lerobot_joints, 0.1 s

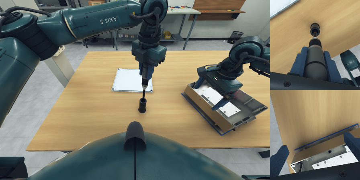R joints 76 72 -70 121 -90 98 -53, 375 -312 197, 0 0 -100, 98 18 0, 110. L joints 101 7 -84 87 -80 98 37, 421 -43 282, 1 0 -100, -70 -71 0, 29. Torso joints 368. Base. Head 0 48. Camera 108 0 534, 67 0 -74, 0 -100 0
{"right_j1.pos": 76.4, "right_j2.pos": 72.2, "right_j3.pos": -70.2, "right_j4.pos": 120.8, "right_j5.pos": -90.1, "right_j6.pos": 98.1, "right_j7.pos": -52.7, "right_grip.pos": 100, "left_j1.pos": 100.9, "left_j2.pos": 7.1, "left_j3.pos": -83.6, "left_j4.pos": 86.8, "left_j5.pos": -80.0, "left_j6.pos": 98.0, "left_j7.pos": 36.5, "left_grip.pos": 27, "t1.pos": 368.0, "forward.pos": 0.0, "left.pos": 0.0, "turn_left.pos": 0.0, "pan.pos": 0.0, "tilt.pos": 48.0}

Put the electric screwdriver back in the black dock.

{"right_j1.pos": 76.4, "right_j2.pos": 72.2, "right_j3.pos": -70.2, "right_j4.pos": 120.8, "right_j5.pos": -90.1, "right_j6.pos": 98.0, "right_j7.pos": -52.7, "right_grip.pos": 100, "left_j1.pos": 99.6, "left_j2.pos": 7.4, "left_j3.pos": -84.6, "left_j4.pos": 87.8, "left_j5.pos": -81.2, "left_j6.pos": 96.7, "left_j7.pos": 36.9, "left_grip.pos": 14, "t1.pos": 368.1, "forward.pos": 0.0, "left.pos": -0.2, "turn_left.pos": 0.0, "pan.pos": 0.0, "tilt.pos": 48.0}
